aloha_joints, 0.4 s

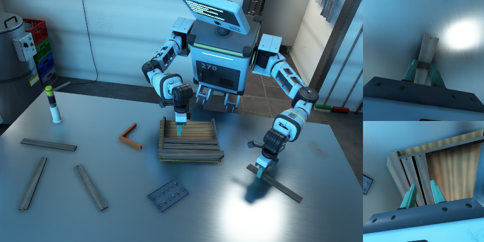R joints 107 9 -69 68 70 -101 -58, 597 -41 106, 0 1 -100, -92 -40 -1, 36. L joints 106 46 -84 70 82 -82 92, 607 374 14, 0 0 -100, -92 38 -1, 31. Torso joints 358. Base. Camera 1514 260 937, -74 -24 -63, -36 93 7
[1.847, 0.804, -1.469, 1.226, 1.433, -1.430, 1.600, 0.28, 1.862, 0.148, -1.201, 1.191, 1.216, -1.770, -1.020, 0.33, 0.358, 0.000, 0.000, 0.000]

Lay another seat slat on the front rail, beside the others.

[1.852, 0.806, -1.467, 1.231, 1.434, -1.436, 1.603, 0.14, 1.861, 0.161, -1.195, 1.206, 1.217, -1.777, -0.994, 0.33, 0.358, 0.000, 0.000, 0.000]
